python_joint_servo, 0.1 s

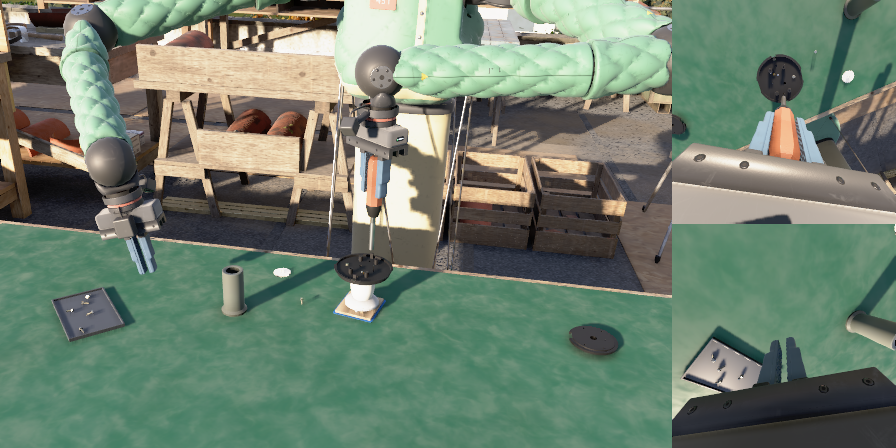R joints 63 60 -84 94 86 -64 -158, 761 -397 69, 2 24 -97, -18 96 23, 9. L joints 79 33 -90 113 78 -87 41, 669 15 235, 0 0 -100, -64 -77 0, 29. Torso joints 778. Base. Camera 1753 144 668, -89 -16 -42, -19 98 3
right.servo_j([1.093, 1.047, -1.469, 1.645, 1.495, -1.124, -2.766])
right.gripper.move(0.009)
left.servo_j([1.378, 0.573, -1.579, 1.969, 1.369, -1.519, 0.713])
left.gripper.move(0.029)
torso.move(0.778)
base.move(0.000, 0.000, 0.000)

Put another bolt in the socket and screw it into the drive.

right.servo_j([1.122, 1.011, -1.484, 1.538, 1.526, -1.277, -2.765])
left.servo_j([1.379, 0.574, -1.578, 1.970, 1.370, -1.520, 0.714])
left.gripper.move(0.000)
